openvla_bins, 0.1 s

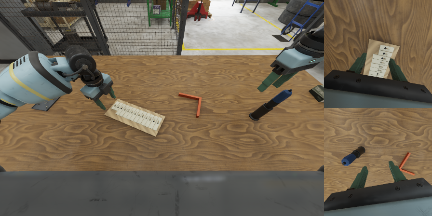R 381 -79 380, 0 58 82, -96 24 -17, 60. L -255 -31 511, 0 57 82, 39 -75 53, 63. Base. Head 0 55. Camera 1254, 0 -57 -82

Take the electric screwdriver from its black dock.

145 127 128 129 134 133 129 128 128 128 128 128 128 146 128 128 128 128 128
